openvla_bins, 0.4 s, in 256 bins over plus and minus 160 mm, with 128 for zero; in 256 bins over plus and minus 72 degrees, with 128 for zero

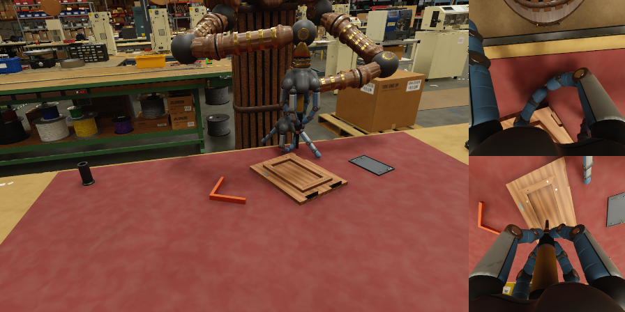R 230 -133 1026, 4 90 43, 82 21 -53, 25, tips 0 -23 178, 22 -2 178, 2 22 178, -21 4 178. L 256 -25 1343, 5 89 44, 65 -37 67, 6, tips 0 13 163, 144 0 159, 0 -13 163, -146 0 157. Base. Camera 589, -5 -89 -44

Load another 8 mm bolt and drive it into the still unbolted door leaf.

128 128 128 128 128 128 13 128 128 128 128 128 128 128 128 128 128 128 128 128 127 128 128 128 128 0 128 123 127 128 128 128 128 133 127 128 128 128 128 128 128
